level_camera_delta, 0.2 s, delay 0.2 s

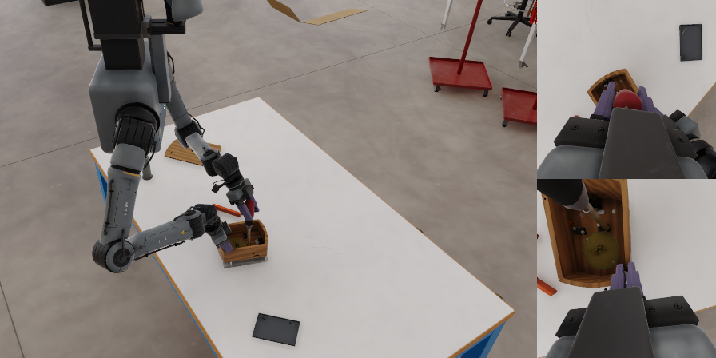R -113 1409 1289, 35 93 14, 35 0 -94, 8. L -27 1288 1346, 43 88 -21, -45 1 -89, 39. Base. Camera 2277, 2 64 77, 100 -3 0

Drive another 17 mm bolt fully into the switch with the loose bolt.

R500505500500500500501 L499501501500500500461
